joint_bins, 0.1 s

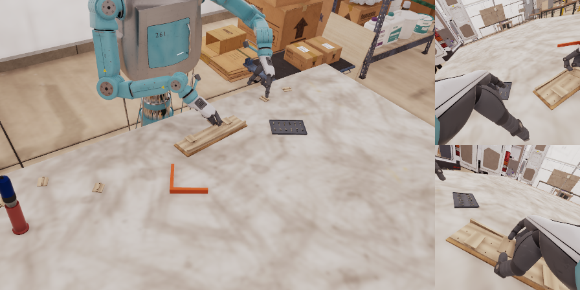R joints 23 12 -42 106 9 -64 49, 468 8 46, 1 41 -91, 99 10 6, 22, tips 17 21 107, 17 71 108, 6 45 63. L joints 9 56 -13 124 49 -58 45, 445 252 117, 0 -41 -91, -100 0 0, 72, tips 15 12 123, 15 -106 124, 6 -44 74. Torso joints 291. Base. Camera 1546 -823 1060, -60 48 -64, 58 81 6

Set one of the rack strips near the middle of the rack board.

126 128 128 125 127 132 128 19 128 128 128 128 128 128 128 128 128 127 129 128 127 129 129 127 190 128 128 128 128 128 128 128 128 128 128 128 128 128
